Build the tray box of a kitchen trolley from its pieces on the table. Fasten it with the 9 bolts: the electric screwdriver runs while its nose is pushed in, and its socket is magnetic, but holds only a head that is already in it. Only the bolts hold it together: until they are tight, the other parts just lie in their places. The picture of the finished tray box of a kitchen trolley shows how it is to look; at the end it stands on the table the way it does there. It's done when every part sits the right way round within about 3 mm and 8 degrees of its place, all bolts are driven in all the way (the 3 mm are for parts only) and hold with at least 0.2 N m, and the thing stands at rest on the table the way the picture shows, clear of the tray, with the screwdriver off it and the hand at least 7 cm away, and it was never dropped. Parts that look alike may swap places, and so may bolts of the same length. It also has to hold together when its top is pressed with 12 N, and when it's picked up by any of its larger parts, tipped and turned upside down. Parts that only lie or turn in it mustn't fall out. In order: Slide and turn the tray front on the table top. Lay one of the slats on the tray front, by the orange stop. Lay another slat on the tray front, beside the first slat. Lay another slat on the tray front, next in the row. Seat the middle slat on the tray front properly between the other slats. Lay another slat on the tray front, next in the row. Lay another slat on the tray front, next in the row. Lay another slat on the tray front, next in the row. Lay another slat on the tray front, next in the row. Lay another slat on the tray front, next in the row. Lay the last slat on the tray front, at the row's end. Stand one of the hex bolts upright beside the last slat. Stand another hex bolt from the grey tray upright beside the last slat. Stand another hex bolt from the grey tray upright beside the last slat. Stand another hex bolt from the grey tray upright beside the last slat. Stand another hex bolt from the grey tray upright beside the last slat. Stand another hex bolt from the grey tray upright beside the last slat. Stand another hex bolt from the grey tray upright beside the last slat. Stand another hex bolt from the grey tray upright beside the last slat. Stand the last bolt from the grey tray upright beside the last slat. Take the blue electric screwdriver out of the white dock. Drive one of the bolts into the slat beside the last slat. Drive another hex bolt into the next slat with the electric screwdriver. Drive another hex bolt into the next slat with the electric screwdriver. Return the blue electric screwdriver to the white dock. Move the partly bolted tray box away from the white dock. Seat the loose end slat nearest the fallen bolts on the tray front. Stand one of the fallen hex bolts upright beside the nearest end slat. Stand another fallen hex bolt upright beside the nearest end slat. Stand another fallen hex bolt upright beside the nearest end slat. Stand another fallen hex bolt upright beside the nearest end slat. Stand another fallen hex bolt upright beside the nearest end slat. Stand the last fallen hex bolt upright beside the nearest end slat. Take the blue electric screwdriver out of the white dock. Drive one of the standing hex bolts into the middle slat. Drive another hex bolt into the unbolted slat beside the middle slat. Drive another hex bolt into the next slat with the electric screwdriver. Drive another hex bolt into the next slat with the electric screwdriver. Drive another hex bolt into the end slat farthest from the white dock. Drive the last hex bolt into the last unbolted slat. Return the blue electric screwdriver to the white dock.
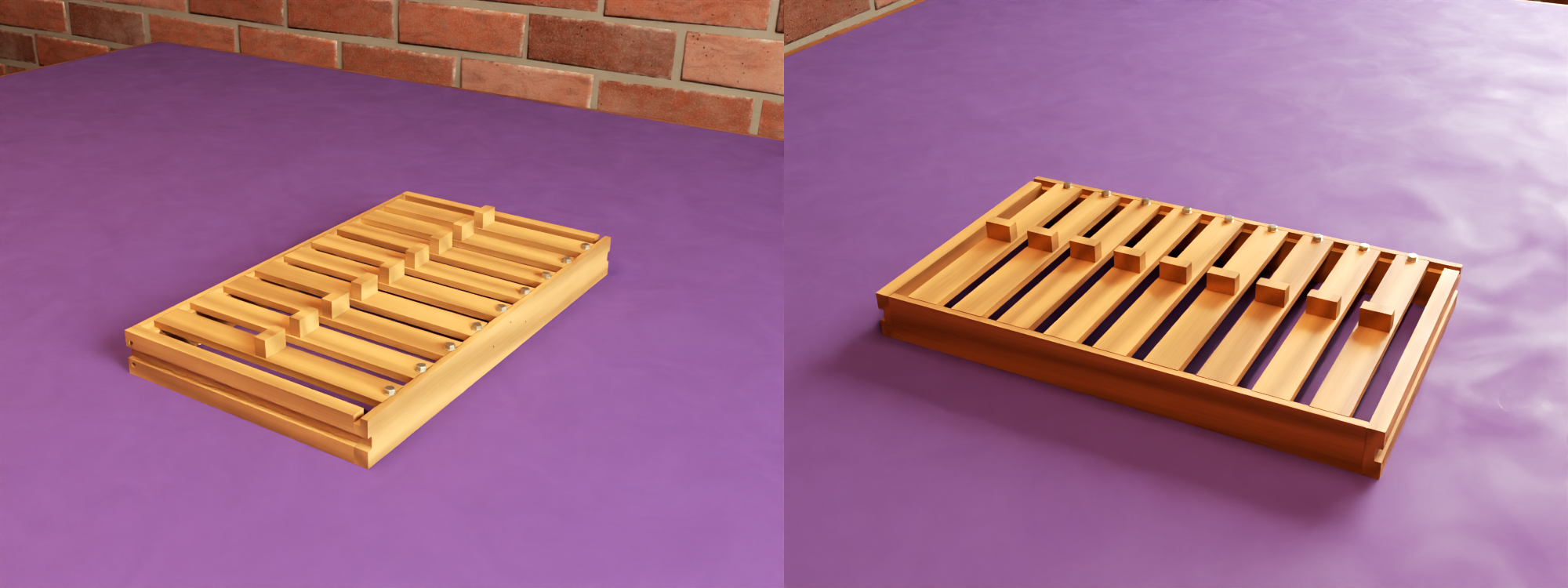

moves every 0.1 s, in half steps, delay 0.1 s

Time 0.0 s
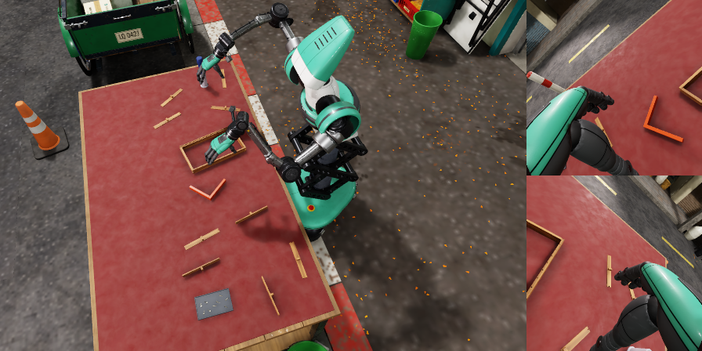C555 R430827625500600500405500469096t515488623i521606624m504606625r487607622l472604602e517779690 L452820496500600500595500531096t515512623i521394624m504394625r487393622l472396602e525838489

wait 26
L499502503500502500500t500495501i500505501m500506500r500506500l500504502
L500506507500506500500t500489501i500511501m500511500r500511500l500508504
L498514513500510500500t500489501i500512501m500512500r500512500l500507504
L496522521500516500500t500488500i500512500m500512500r500512500l500505502
L494530529500524500500t500488500i500511500m500512500r500512500l501506503
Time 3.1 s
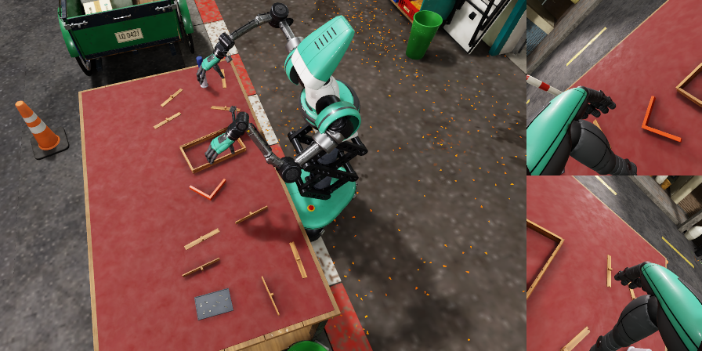C555 R430827625500600500405500469096t515488623i521606624m504606625r487607622l472604602e516779690 L451822498500600500596500527082t515502624i521405626m504404625r488404622l472402606e525839489

L491538537500530500500t500488500i500511500m500512500r500512500l501508503
L491542540500534500500t500488500i500511500m500512500r500512500l500512502
L490544538500534500500t500489500i500511500m500512500r500512500l500514501
L490542538501534502500t500491500i500505500m500505500r500505500l500511500e513518499
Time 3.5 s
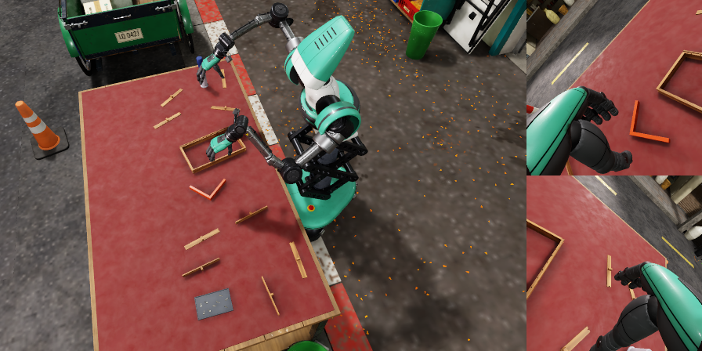C555 R430827625500600500405500469096t515488623i521606624m504606625r487607622l472604602e516779690 L449830505500600500600500506053t515487624i521420626m504419625r488419622l473413609e527844491

L491542540501534502500t500498500i500504500m500504500r500504500l500504500e516510488
L492542539500532500500t500498500l500503500
L492542539502532499500i500504500
L491544540502534499500t500492498i500506499m500503499
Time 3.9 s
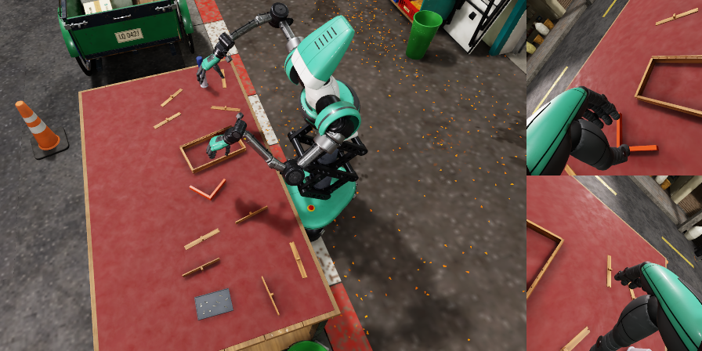C555 R430827625500600500405500469096t515488623i521606624m504606625r487607622l472604602e516779690 L447839514500600499598500481039t515480625i521427626m504427625r488426622l472423609e530847490

L490542538501534502500t500499500i500500499m500501500
L491544537501534502500i500498500
L492542539500534500500
L492544539500532500500m500499500e499502503
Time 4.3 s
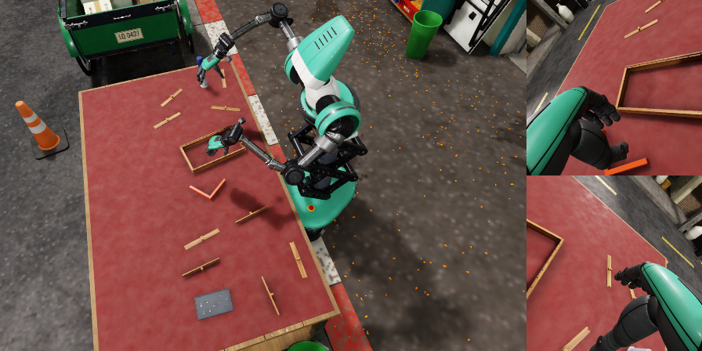C555 R430827625500600500405500469096t515488623i521606624m504606625r487607622l472604602e516779690 L445849522500600500590500456034t515478624i521429625m504428625r488427622l472425609e531850493

L492544539500532500500e499496491
L491542537500534500500
L491540540503534501500
L492542542503532501500e490490503
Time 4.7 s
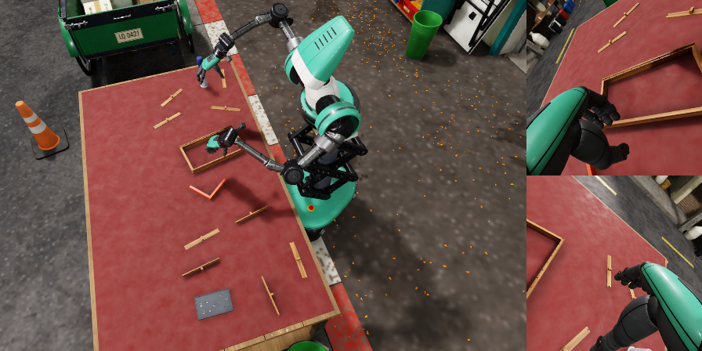C555 R430827625500600500405500469096t515488623i521606624m504606625r487607622l472604602e516779690 L443858531500600499576499435036t515479624i521428625m504427625r488427622l472425609e530850493

L491542540500532500500e489484497
L492538535500530500500e486482499
L493534532501526502500
L495526524501520502500
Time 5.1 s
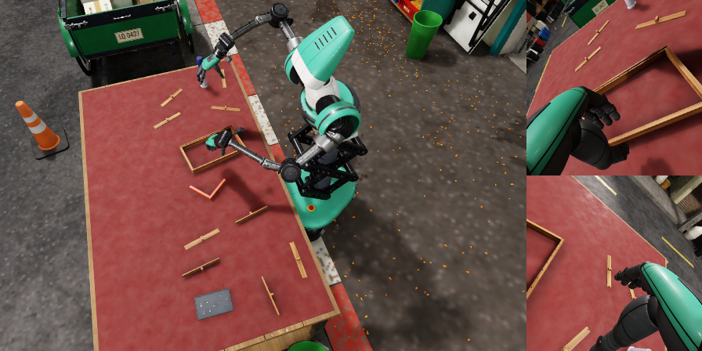C555 R430827625500600500405500469096t515488623i521606624m504606625r487607622l472604602e516779690 L441867540501600500558500419036t515479624i521428625m504427625r488427622l472425609e527847494

L497518515500514500500
L498508508500508500500
L499502503
hold
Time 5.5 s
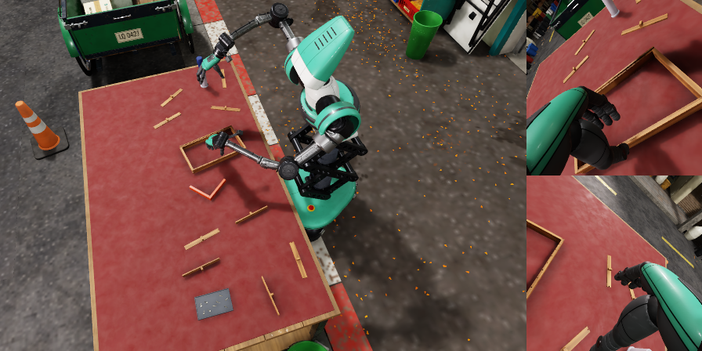C555 R430827625500600500405500469096t515488623i521606624m504606625r487607622l472604602e516779690 L440872543500600500548500413036t515479624i521428625m504427625r488427622l472425609e526846497

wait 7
L500500500
hold
hold
hold
L500502500
L500510500
L500524500500502500500e505502497
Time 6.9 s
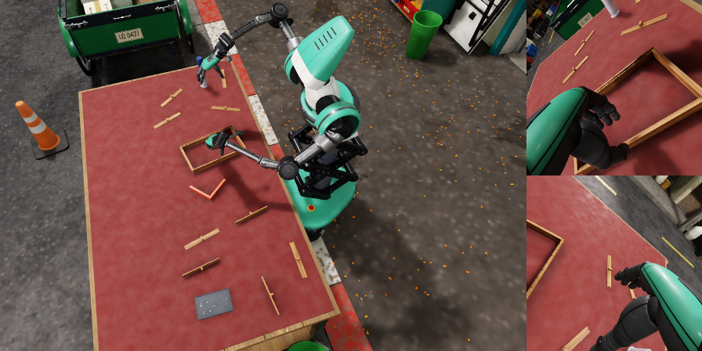C555 R430827625500600500405500469096t515488623i521606624m504606625r487607622l472604602e516779690 L440872543500600500548500413036t515479624i521428625m504427625r488427622l472425609e526846497

L500538500
L500546500
L502548499502502499500
L502540499
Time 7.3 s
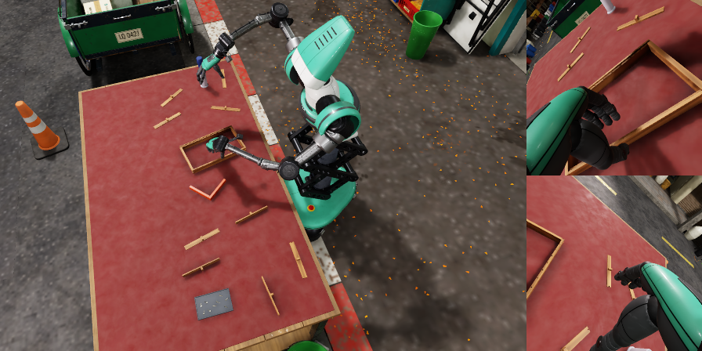C555 R430827625500600500405500469096t515488623i521606624m504606625r487607622l472604602e516779690 L440880543500600500548500412036t515479624i521428625m504427625r488427622l472425609e527848497

L502534499
L502526499
L500524500
L500520500
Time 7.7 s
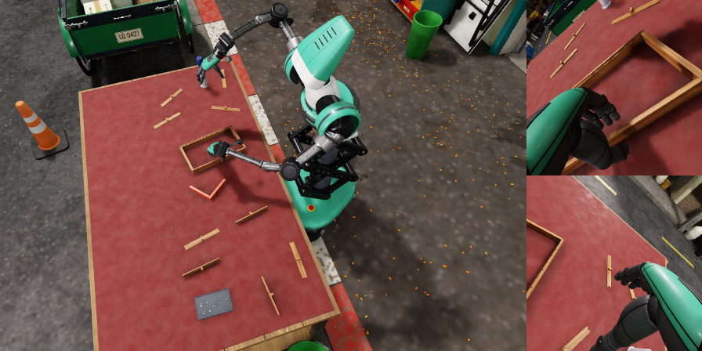C555 R430827625500600500405500469096t515488623i521606624m504606625r487607622l472604602e516779690 L440887543501600501547500412036t515479624i521428625m504427625r488427622l472425609e528850498

L500512500
L500506500
hold
hold
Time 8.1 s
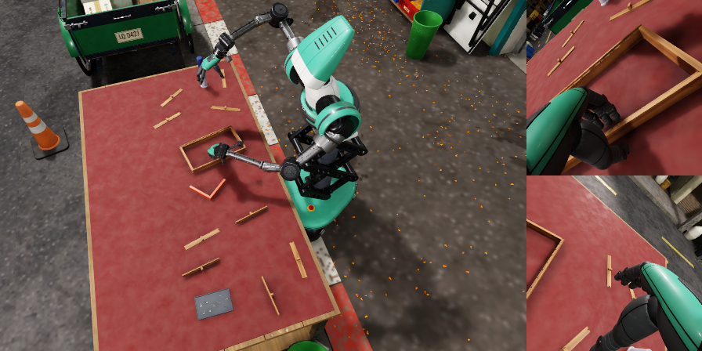C555 R430827625500600500405500469096t515488623i521606624m504606625r487607622l472604602e516779690 L440890543501600501547500412036t515479624i521428625m504427625r488427622l472425609e528851499

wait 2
Lt500498500i500502500m500502500r500502500l500501500
Lt500495500i500505500m500505500r500505500l500504500
Lt500495500i500505500r500505500l500504500
Lt500495500i500505500m500505500r500505500l500505500
Lt500496500i500505500m500505500r500505500l500505500
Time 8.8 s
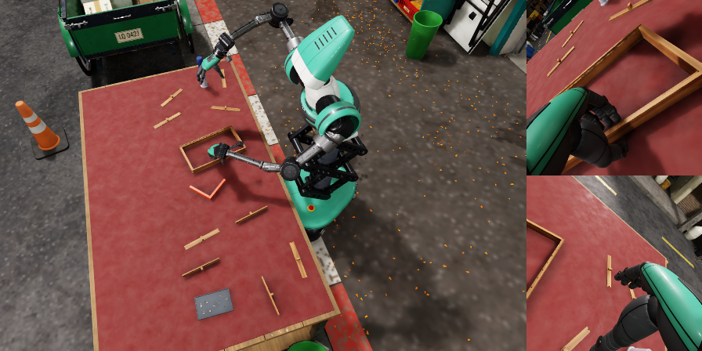C555 R430827625500600500405500469096t515488623i521606624m504606625r487607622l472604602e516779690 L440890543501600501547500412028t515475624i521432625m504432625r488431622l472428609e528851499

Lt500496500i500505500m500505500r500505500l500505500
Lt500496500i500505500m500505500r500505500l500505500
Lt500496500i500505500m500505500r500505500l500506500
Lt500495500i500505500m500505500r500505500l500506500
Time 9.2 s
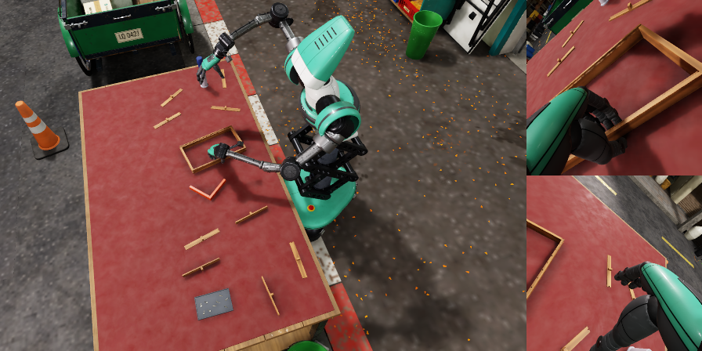C555 R430827625500600500405500469096t515488623i521606624m504606625r487607622l472604602e516779690 L440890543501600501547500412017t515470624i521438626m504438625r488437622l472434609e528851499

Lt500495500i500506500m500505500r500505500l500506500
Lt500495500i500501500m500501500r500505500l500506500
L502500499t500495500r500506500l500506500
Lt500492497i500507498m500503499r500502499l501505500
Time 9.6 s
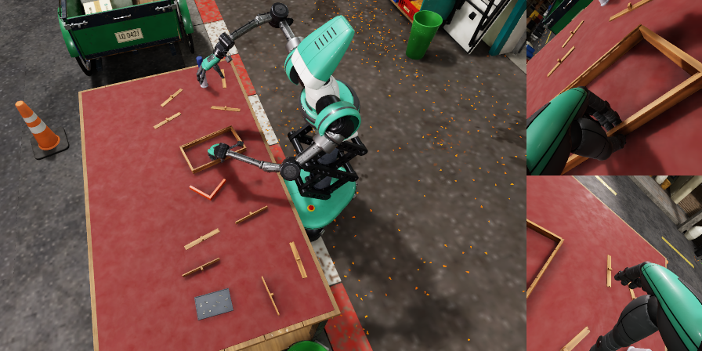C555 R430827625500600500405500469096t515488623i521606624m504606625r487607622l472604602e516779690 L440890543500600501547501412007t515465625i521443626m504442626r487443622l472442609e528851499

Lt502481492i499513495m500507497r501505498
Lt503471486i499518493m500509496r501507497l501502499
Lt504470486r501505498l500502499
hold
hold
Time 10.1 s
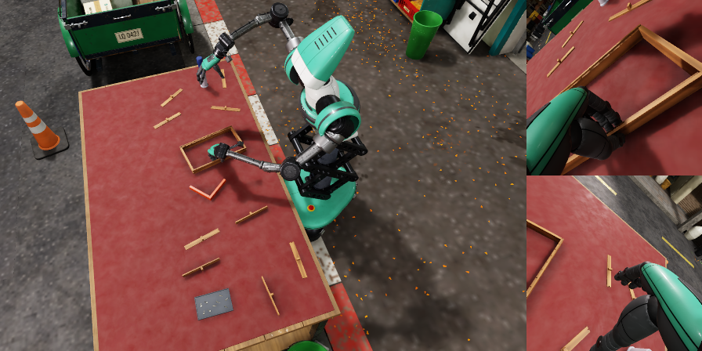C555 R430827625500600500405500469096t515488623i521606624m504606625r487607622l472604602e516779690 L440890543500600501547500412003t516463624i523445626m504444625r488444622l472447609e529851499

hold
Lt503471486
hold
Li497517493
hold
L505498501498496501500
L510498501499492503500
L518496503501486502500
L526496506500478500500
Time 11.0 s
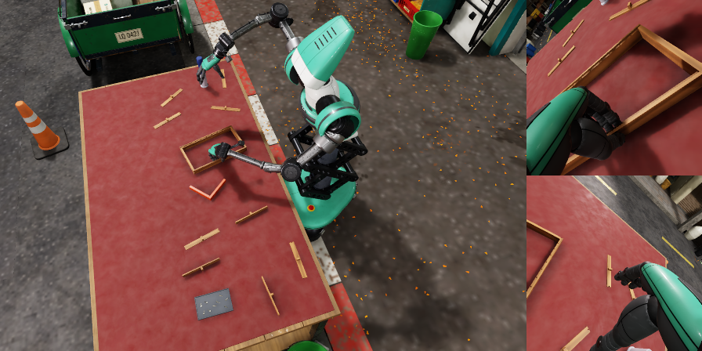C555 R429827625500600500405500469096t515488623i521606624m504606625r487607622l472604602e516779690 L441890543499600500549501413003t515463624i520445626m504444625r488444622l472447609e530852498

L535496508499472498500
L542500508499468498500
L547500510500466500500
L548498511500464500500
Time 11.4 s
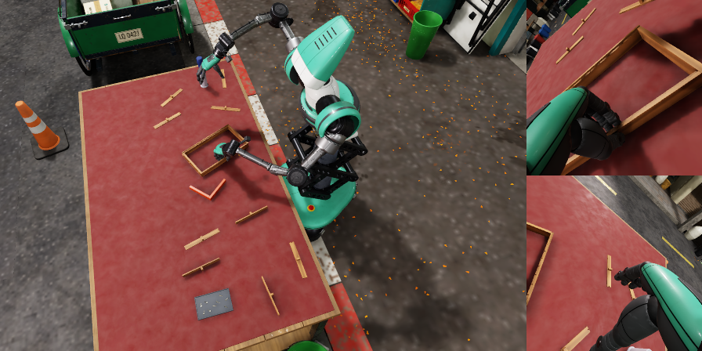C555 R430827625500600500405500469096t515488623i521606624m504606625r487607622l472604602e516779690 L448890545500600500565500424003t515462624i520444626m503444625r488444622l472448609e538857494

L549498513500464500500
L551500517500466500500i499518492
L552500518500466500500m501508497
L551500517499466498500
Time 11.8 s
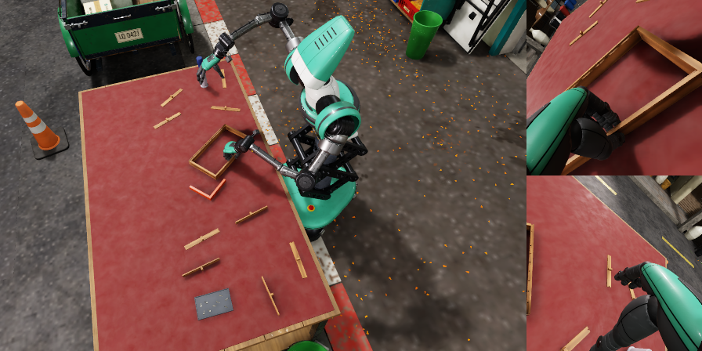C555 R430827625500600500405500469096t515488623i521606624m504606625r487607622l472604602e516779690 L459890548499600500582501443003t515462624i519444626m503444625r488444622l472448609e549864492

L547500517499466498500
L539502515499470498500m501508496r500504498l499500500
L527502510500482500500l501500500
L516502507r500503499
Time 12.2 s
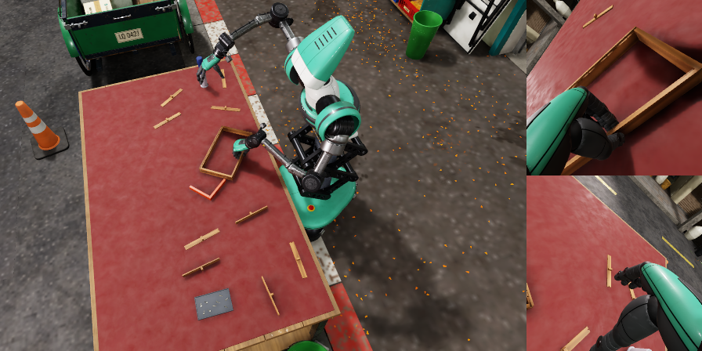C555 R430827625500600500405500469096t515488623i521606624m504606625r487607622l472604602e516779690 L469890551500600500594500465003t515462624i516444625m504444625r488445622l472448609e556868494

L508502502t503472487i504519492
hold
hold
Lt500471486i497517492
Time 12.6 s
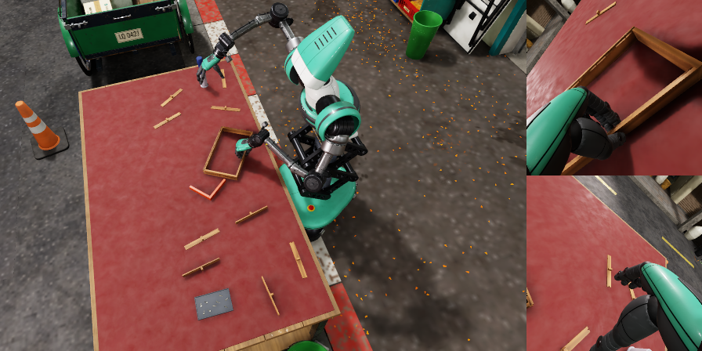C555 R430827625500600500405500469096t515488623i521606624m504606625r487607622l472604602e516779690 L471890552499600500594501467003t517463624i522444626m505445625r487446621l473448609e558869495

Lm500506497
L500500500
Lt501472487i502519492m500507497
Lt501485494i502511496m500504498r500501500
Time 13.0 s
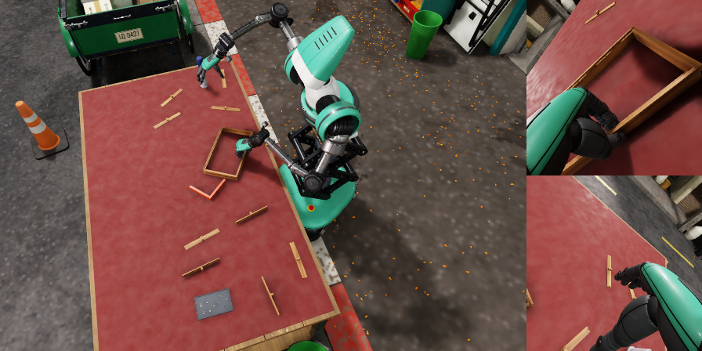C555 R430827625500600500405500469096t515488623i521606624m504606625r487607622l472604602e516779690 L471890552499600500594500467003t515462624i517444625m504444625r487446622l473448609e558869495

Lt499500500i498501500m501500500r500501500
Lt499500500i493499500m500499500r500499500l500499500
Lt500501500i498499500m500498500r500498500l500498500
Lt500501500i499498500m500498500r500497500l500497500
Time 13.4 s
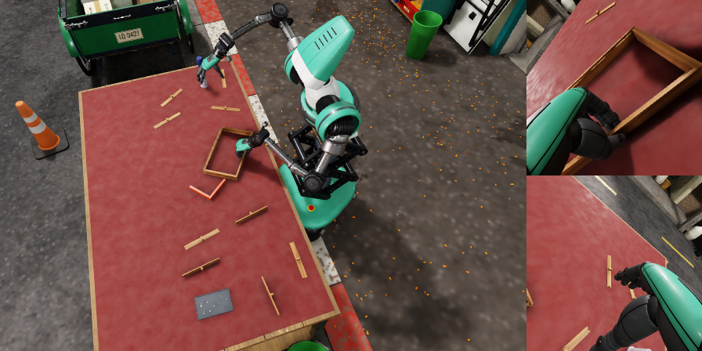C555 R430827625500600500405500469096t515488623i521606624m504606625r487607622l472604602e516779690 L471890552499600500594500467006t516465624i519443626m505444625r487445622l473448609e558869495

Lt500502499i499497499m500497500r500497500l500496500
Lt499508499i500492499m500492500r500491500l500491500
Lt499513500i501487499m500487500r500486500l498484501
Lt500510500i502490500r500488500l500489501
